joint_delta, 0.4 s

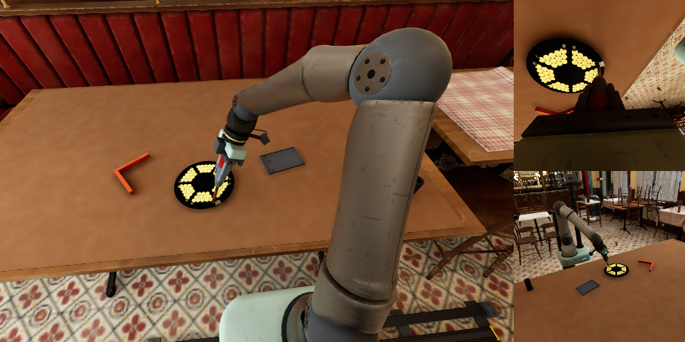R joints 21 28 42 110 12 55 -92, 449 199 120, -23 42 -88, -96 -26 13, 30. Torso joints 405. Base. Camera 9 141 652, 63 -7 -77, -12 -99 0

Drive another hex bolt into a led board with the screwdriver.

R507482508489508526503470 B500500500
